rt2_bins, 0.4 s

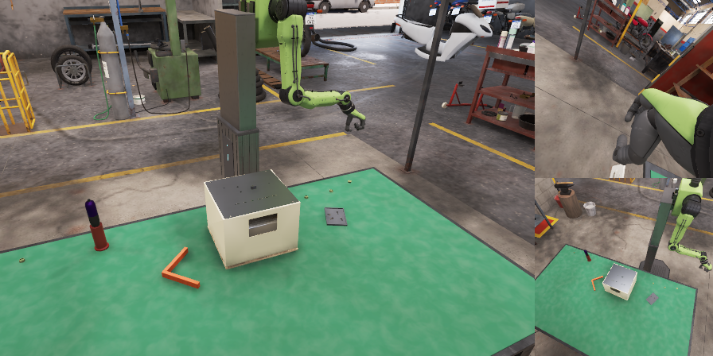R 445 -224 127, 0 0 -100, 99 -17 0, 16, tips 17 25 106, 17 69 108, 7 44 74, -10 40 66. Base. Camera -790 -1547 846, 42 76 -49, 88 -48 1

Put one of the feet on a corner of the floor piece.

0 116 107 128 128 128 115 212 128 128 128 128 128 128 128 128 128 128 128 128 128 128 98
